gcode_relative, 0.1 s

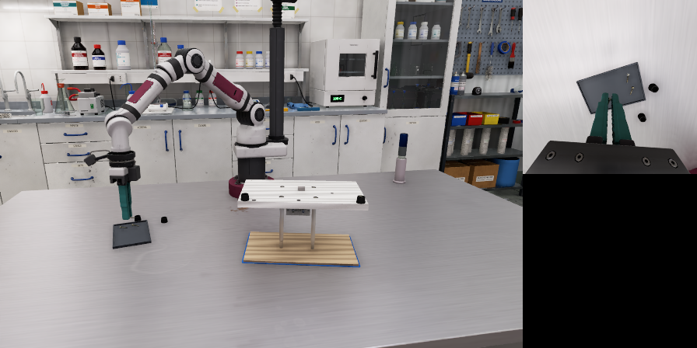R 298 -384 63, 3 -1 -100, -98 20 -3, 6. Camera 1274 -168 449, -95 15 -28, 16 99 -1

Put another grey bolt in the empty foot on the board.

G91 G1 X6.5 Y9.0 Z5.6 A3.0 B0.5 C-6.4 S0.0
